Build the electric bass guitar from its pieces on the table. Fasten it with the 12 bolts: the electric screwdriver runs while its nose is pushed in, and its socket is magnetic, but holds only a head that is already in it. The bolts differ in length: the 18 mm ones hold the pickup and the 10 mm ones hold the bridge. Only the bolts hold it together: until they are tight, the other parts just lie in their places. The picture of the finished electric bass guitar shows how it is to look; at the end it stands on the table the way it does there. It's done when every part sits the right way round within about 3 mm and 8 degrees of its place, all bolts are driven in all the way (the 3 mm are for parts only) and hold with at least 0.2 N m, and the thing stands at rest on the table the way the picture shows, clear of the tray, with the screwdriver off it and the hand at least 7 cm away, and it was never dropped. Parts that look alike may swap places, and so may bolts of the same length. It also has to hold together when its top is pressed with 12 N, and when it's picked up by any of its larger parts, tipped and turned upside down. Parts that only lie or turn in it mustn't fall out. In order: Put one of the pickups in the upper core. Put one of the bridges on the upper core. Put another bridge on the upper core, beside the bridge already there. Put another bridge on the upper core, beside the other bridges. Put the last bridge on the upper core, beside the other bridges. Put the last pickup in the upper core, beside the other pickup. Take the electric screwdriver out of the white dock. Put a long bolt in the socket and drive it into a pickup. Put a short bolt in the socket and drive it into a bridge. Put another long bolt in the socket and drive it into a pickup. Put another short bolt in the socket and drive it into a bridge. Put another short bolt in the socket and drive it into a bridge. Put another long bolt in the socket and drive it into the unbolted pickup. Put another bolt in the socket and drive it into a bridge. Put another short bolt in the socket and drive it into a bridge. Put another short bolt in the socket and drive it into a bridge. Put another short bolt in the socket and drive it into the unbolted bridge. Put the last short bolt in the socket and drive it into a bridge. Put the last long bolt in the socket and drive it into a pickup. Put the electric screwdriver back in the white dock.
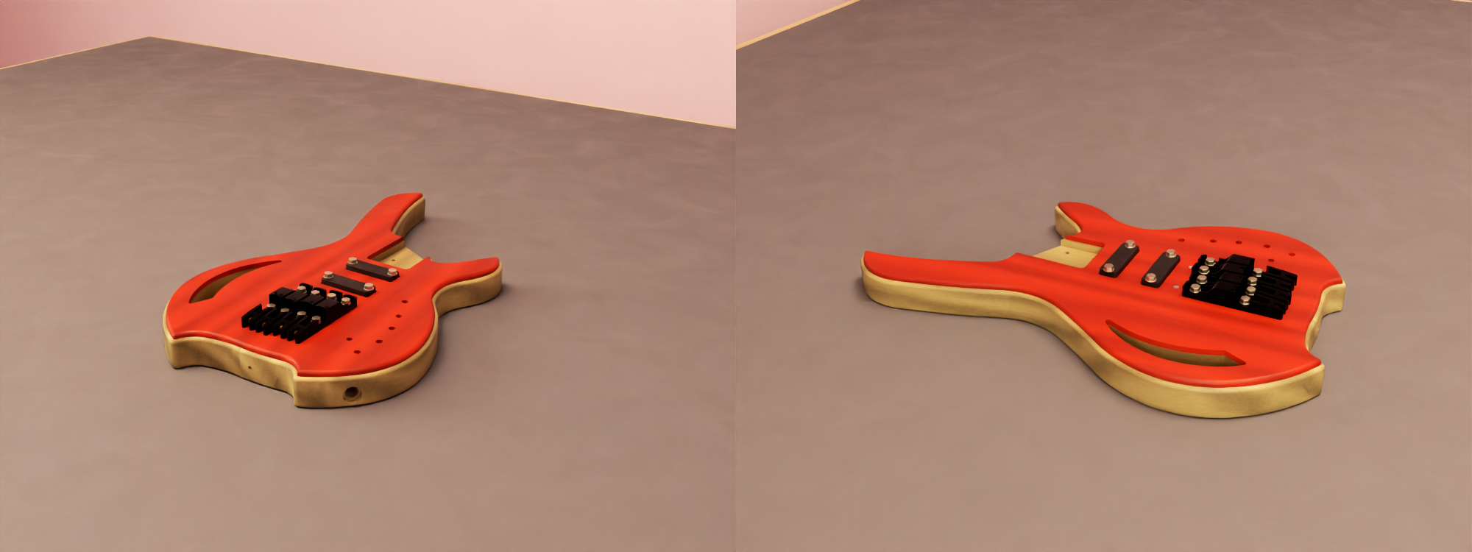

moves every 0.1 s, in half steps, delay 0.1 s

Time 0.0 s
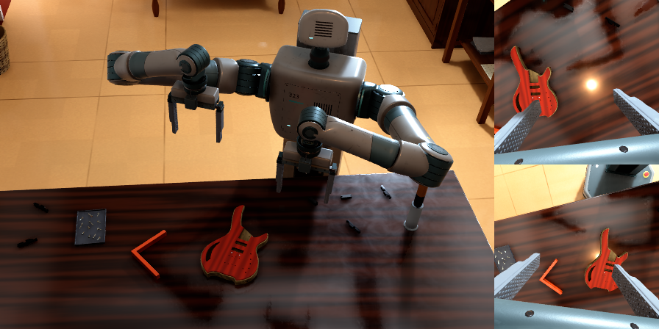C544 R469801592500600500596500472128e411772639 L547817547500600500596500472128e628775539

R502498502 L502498502
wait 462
R502492502 L502492502
R502480502e502484496 L502482502e500486500
R504464502e502468496 L502466502
R504448502e500450496 L502450502e500452498
R504438503e500438496 L504438502e500440498
R502426502e500428498 L504426502e500430498
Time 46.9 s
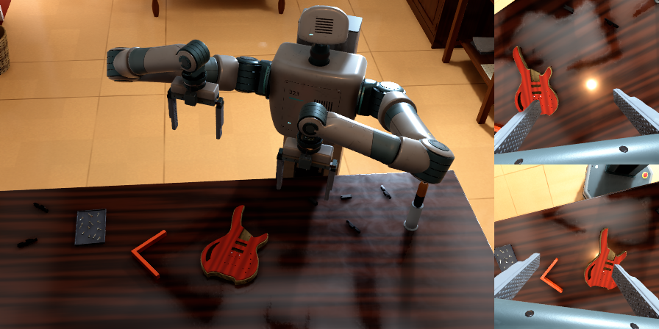C544 R469795591500600500596500472128e411765639 L547811547500600500596500472128e628768539

R502418502e500420496 L502418502e500422498
R502412502e498414496 L502412502e500416496
R504410502e497412494 L502410502e499414494
R502412502e493412493 L502412502e499414492
R502418502e491416491 L502418502e499420488
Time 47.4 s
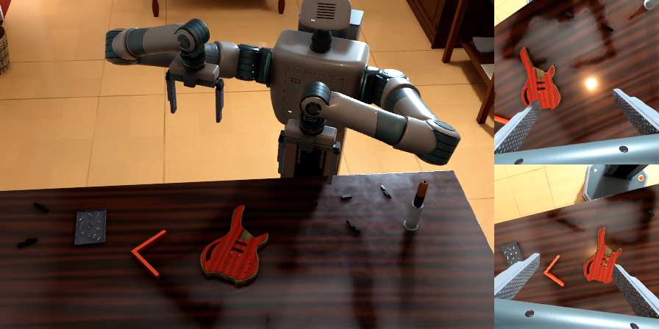C544 R469777591500600500596500472128e413748640 L547794547500600500596500472128e628751540

R502426502e489422489 L502428502e500428486
R504438502e486434488 L502440502e500438484
R504454502e486448488 L504454502e500452482
R504470502e486464488 L504470502e500468482
Re487480490
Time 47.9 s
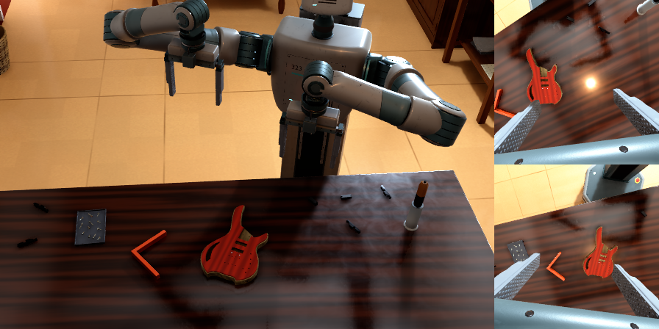C544 R469764591500600500596500472128e413736640 L547780547500600500596500472128e628739540

R502494502
hold
hold
hold
hold
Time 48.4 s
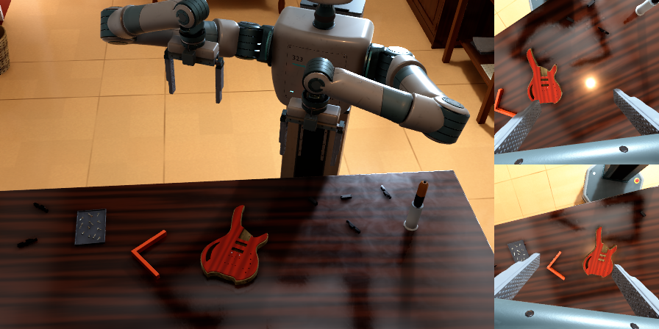C544 R469763591500600500596500472128e411735639 L547780547500600500596500472128e628737539

hold
B500499501
L502498502 B498493505
B496483512
B494471520
B492459528
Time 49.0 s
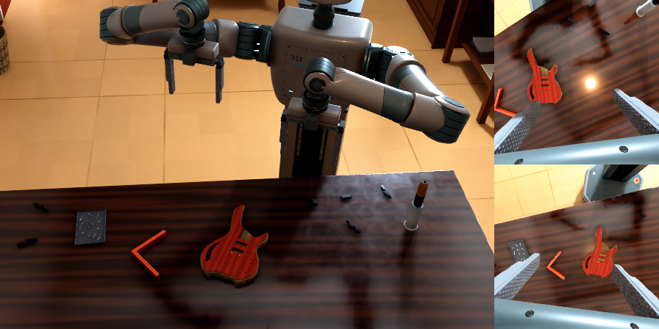C544 R468763591500600500597501474128e407735637 L547780548499600500597501474128e627737544

B490450535
B489442540
B489437543
B488434546
B488434547
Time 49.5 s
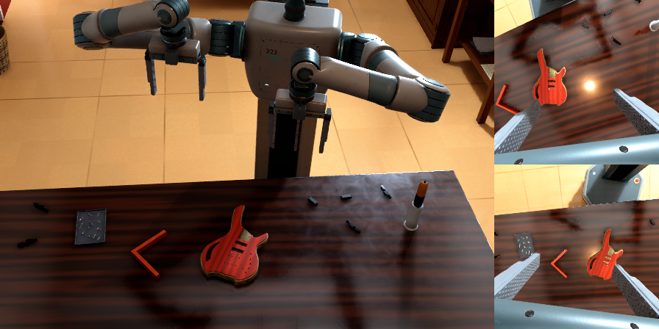C544 R453763591500600500599500488128e386735627 L538779559500600500599500488128e617737567

B488435545
B489439542
B490445538
B491453533
B492463527
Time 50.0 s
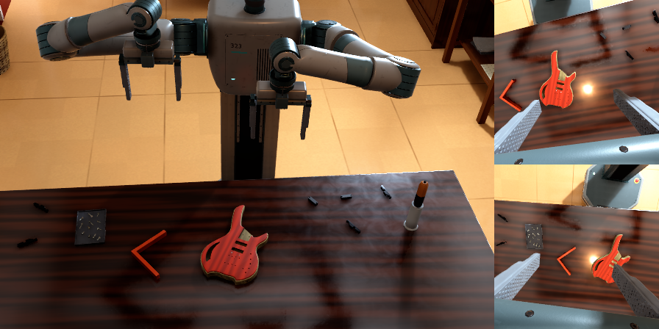C544 R437763587500600500600500503128e367735613 L526779569500600500600500503128e604737589

B494474519
B497486510
hold
hold
hold
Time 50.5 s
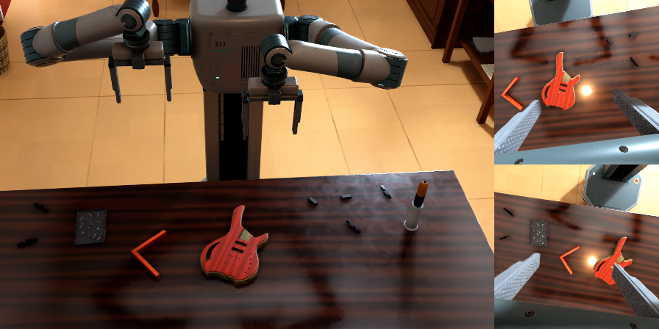C544 R434763586500600500600500508128e363735609 L523779572500600500600500508128e602737594

hold
hold
hold
hold
hold
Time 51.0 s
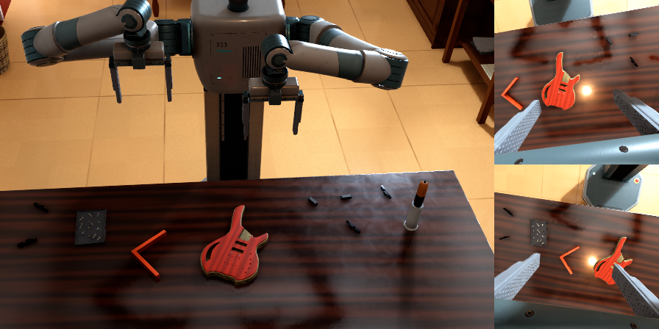C544 R433763586500600500600500508128e363735610 L522779572500600500600500508128e601737593

hold
hold
hold
hold
hold
hold
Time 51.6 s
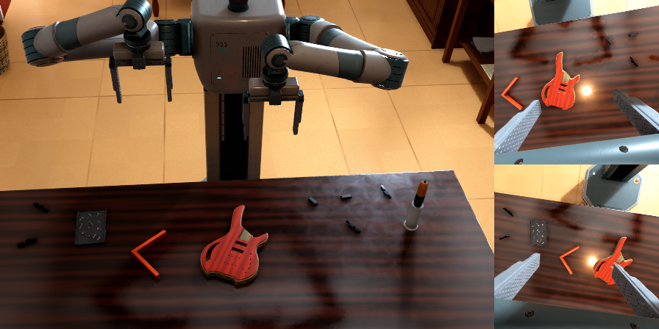C544 R434763586500600500600500508128e363735610 L523779572500600500600500508128e601737593

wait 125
R497504503500504500460 L505506505500502500460
R482520506500512500460e477500525 L515526514500508500460e524494512
R461542507500524500460e459504550 L529552526500514500460e543488525
R442562510500536500460 L543578535500522500464e560500531
R429576513500544500460 L549596543500528500500
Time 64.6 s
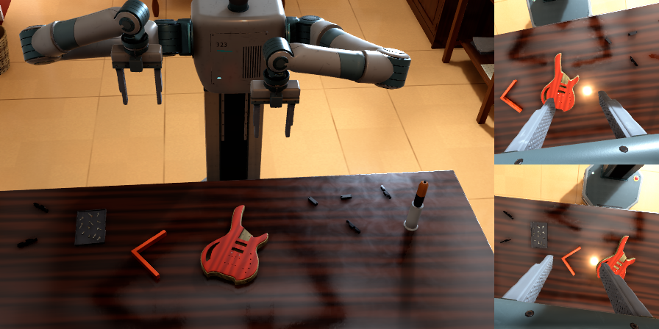C544 R430768586500600500600500500069e357736616 L525785574500600500600500503062e607736597

R423584512500548500474 L553610544500530500500
R419588509500550500500 L555618545500532502500
R419590509500550502500 L557616545500532500500e565576522
R419588513500550502500e448560576 L558610549500532500500
R419586513500550502500 L557608551500532500500
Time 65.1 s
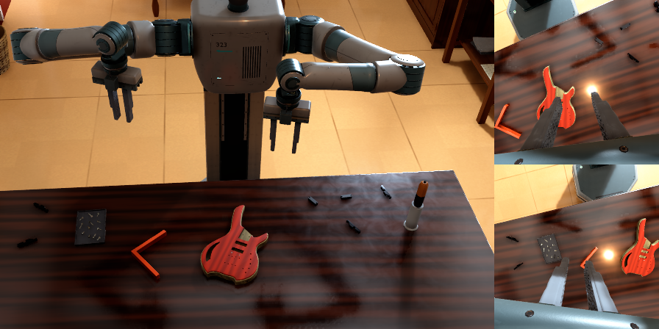C544 R413786588500600501594500465028e344749631 L536808583500600499598500481052e620750601

R419586511500550500500 L558608549502532500500
R419588509500548500500 L560614548502532500500
R419590509500548500500 L561616544500532500500e559576544
R419592511500550502500 L563614547500532500500
R419590511500550502500 L560610548500532500500
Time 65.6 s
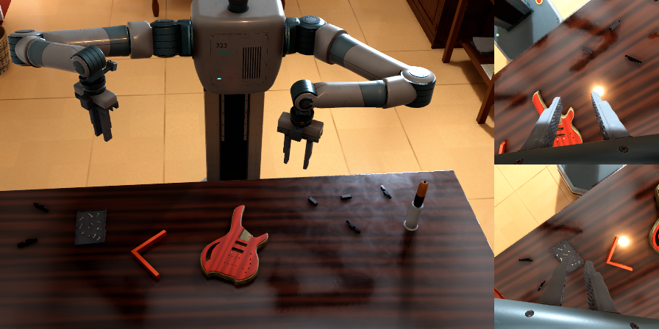C544 R395805589501600501575500434028e336761648 L548832592499600500591500458052e633766610

R421588511500550502500 L560612550500532500500
R419586509498550501500 L558616547500532500500
R418584508498550501500 L556620547500532500500e545564561
R416584508498550501500 L553620544500532500500
R416584508500548502500 L550618541500532500500
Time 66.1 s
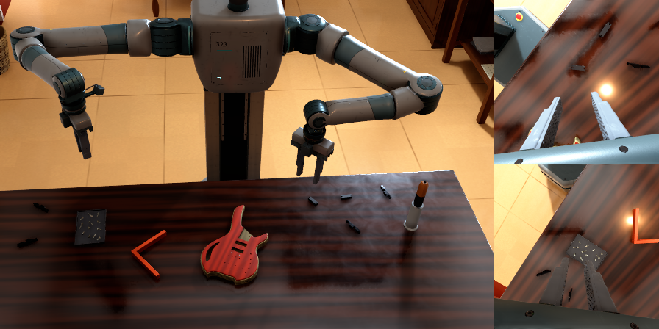C544 R378824591501600501547500412028e333767663 L561857602499600500579501438052e643780622

R418588508500548502500 L543612533498528500500
R421588509500548502500 L531598524498522500500
R421586511500550502500e497516538 L519576513498516500500
R419586511500550502500 L509546506e500520506
R417588510498550501500
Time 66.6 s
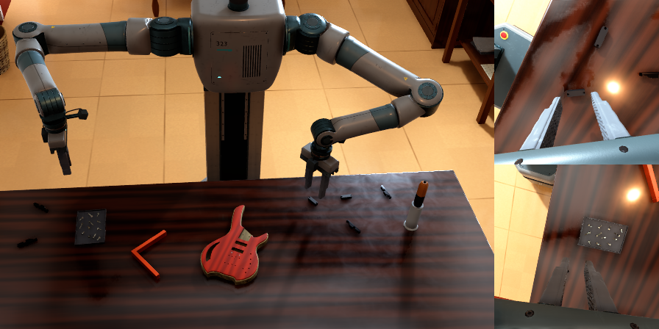C544 R361843592500600501513501401028e332770672 L568878607500600500567500425052e646790629

R417588510498550501500e500508518
R417588510498550501500
R421588509500550502500
R425590510500550502500
R432592510500548502500
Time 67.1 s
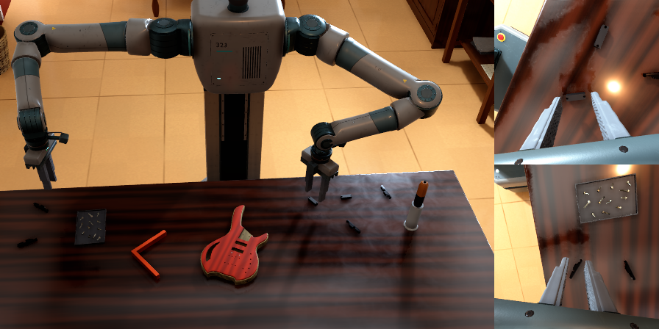C544 R344862594501600501476501403028e332771674 L568879607500600499566500425052e646790629

R440590508498544501500
R459582508498534501500
R478566507498524501500
R490540506
hold
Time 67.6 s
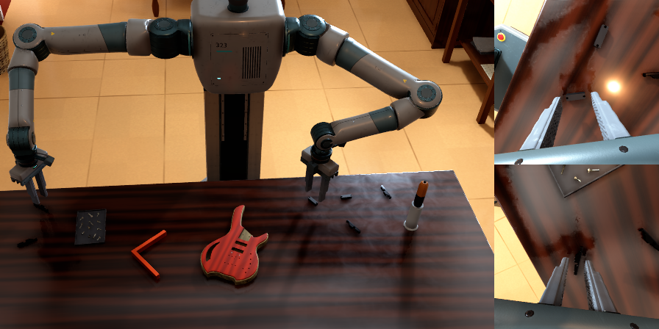C544 R334880595501600501452501413028e332772670 L568879607500600500566500425052e646790629

R500502502
hold
hold
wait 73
R501508502500502500500 L500510502
R500520500 L496524501500502500500
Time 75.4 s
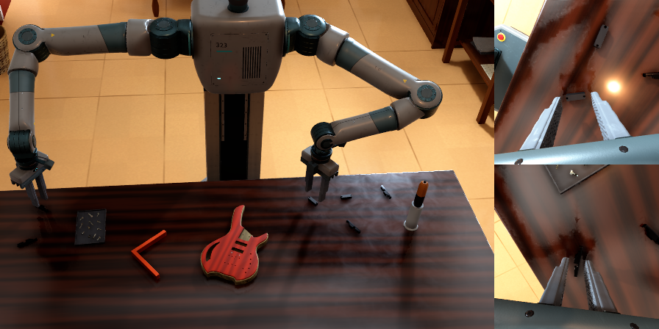C544 R334881595500600500451500413028e332772670 L568879607500600500566500425052e646790629

R500530500 L493534502500504500500
R500532500 L496536501
R500528500 L498528501
R500518500 L500518502
R502508500 L501510502
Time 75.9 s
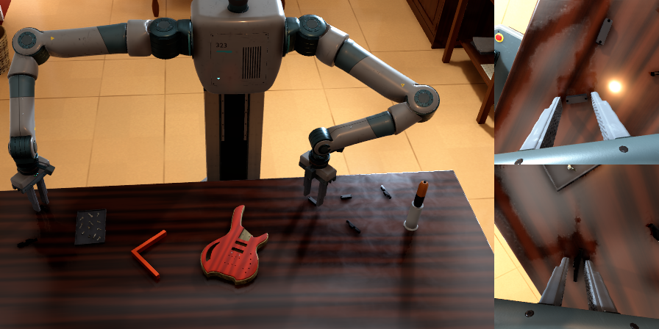C544 R333887595500600501450501413028e332773666 L566886607500600500565500424052e645794628

hold
hold
R501498502
R501498502500500500472 L502498500500500500460
L502498500500500500460
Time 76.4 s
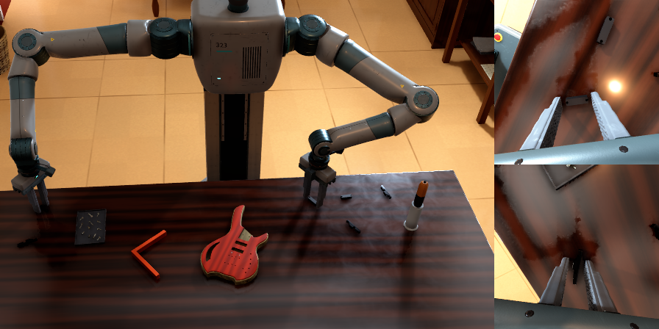C544 R333888595500600500450500413023e332773666 L567887607500600500565500424050e645795628

L502498500500500500460
L501500502500500502490
L501500502500500502490
L501500502500500500490
hold
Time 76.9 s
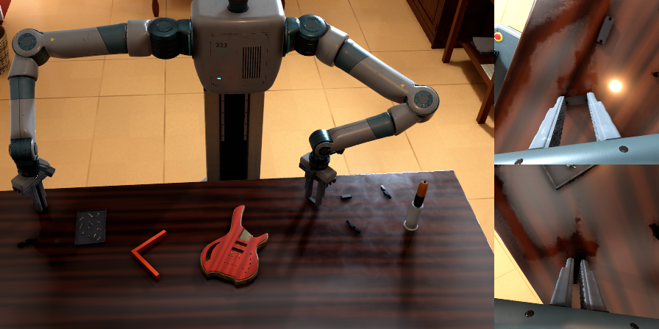C544 R333888595500600500450501413011e332773666 L567887607499600500565500424038e645794629

hold
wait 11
L501496502
L500478500
L495456495500496502500
L470440478497492503500
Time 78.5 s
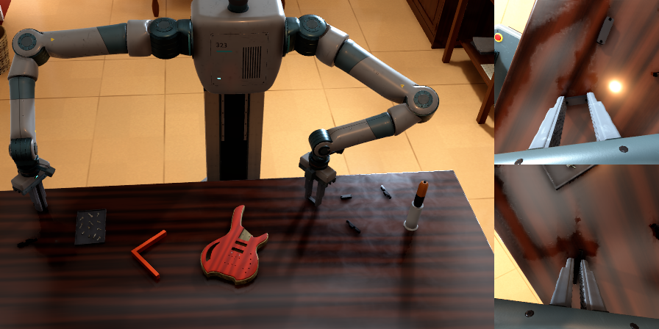C544 R333888595500600501450501413011e332773666 L567885607500600500565500424038e645793628

L445438457497486503500
L420450439497482503500
L410464424497480503500
L403476418495480505500
L399482417494480507500
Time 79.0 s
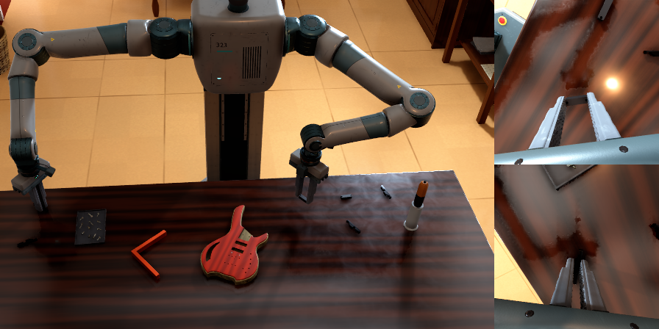C544 R333888595500600501450501413011e332773666 L553875596498600498573500432038e634792614

L397486417494480507500
L399490419494478507500e409506428
L400490420495478505500
L401490418494478507500
L401490416494480507500
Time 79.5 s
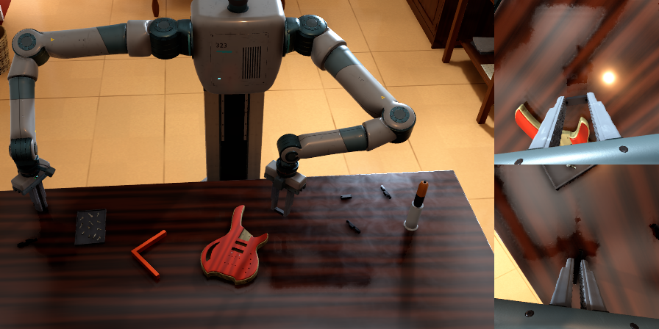C544 R333888595500600501450501413011e332773666 L532872578495600494583501444038e615793599

L401492416494480507500
L401498418494480507500
L401504418494480507500
L415518429494482507500
L435530445495484505500
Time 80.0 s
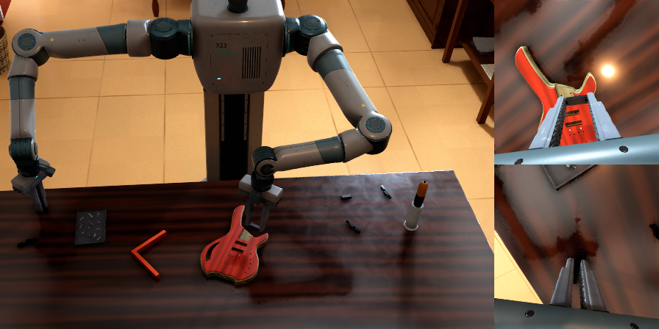C544 R333888595500600501450501413011e332773666 L511872560492599491590503456038e595796590

L463534468
L485530486
L496522499
L501514502
L501508502
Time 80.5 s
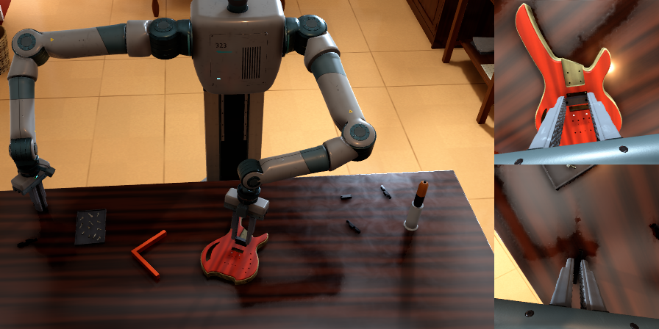C544 R333888595500600500450501413011e332773666 L504878555491599489592504461038e590800589

L500504500
hold
hold
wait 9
L503500503
L503502503501500502500
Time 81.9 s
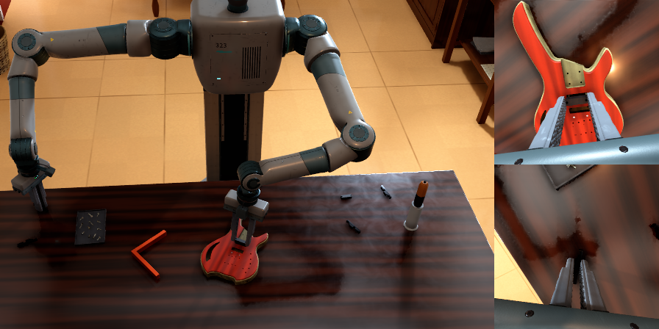C544 R333888595500600501450501414011e332773666 L504879554491599488592504461038e590800589

L503504503
L503504503
L501504502
hold
L501500502
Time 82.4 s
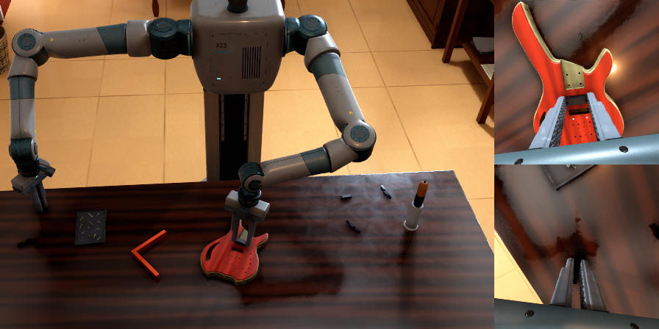C544 R333888595500600501450501413011e332773666 L504881555490599489592505461038e590801589

L503500503
L505498505
L507500506
L505500505502500499500
L505502505505500497500
L503504505508500494500
